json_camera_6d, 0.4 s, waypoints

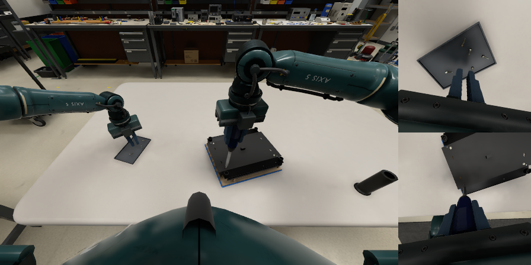R 99 17 407, 0 71 70, 99 -12 12, 29. L -287 44 626, 6 71 70, 87 -39 32, 10. Base. Head 0 45. Camera 1282, 0 -71 -71
{"right": {"position": [0.099, 0.017, 0.407], "rotation": [-0.165, -0.695, 0.700, 0.986, -0.117, 0.117], "gripper": 0.029}, "left": {"position": [-0.287, 0.044, 0.626], "rotation": [-0.495, -0.588, 0.640, 0.867, -0.386, 0.316], "gripper": 0.010}, "base": [0.000, 0.000, 0.000], "head": [0.000, 0.786]}

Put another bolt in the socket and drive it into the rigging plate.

{"right": {"position": [0.099, 0.017, 0.406], "rotation": [-0.166, -0.695, 0.700, 0.986, -0.118, 0.117], "gripper": 0.000}, "left": {"position": [-0.295, 0.032, 0.649], "rotation": [-0.571, -0.578, 0.583, 0.821, -0.405, 0.402], "gripper": 0.010}, "base": [0.000, 0.000, 0.000], "head": [0.002, 0.786]}
